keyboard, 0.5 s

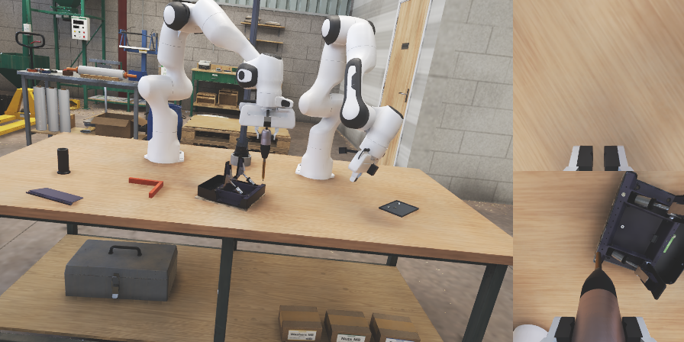R 65 285 1353, 4 100 -2, -100 4 3, 37. L 410 409 1342, -36 93 2, 54 19 82, 9. Camera 527, 3 30 95, 99 -10 0

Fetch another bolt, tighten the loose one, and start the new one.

R> a1 f7 w1 j2 x9 L> d102 f35 w8 k5 e17 l10
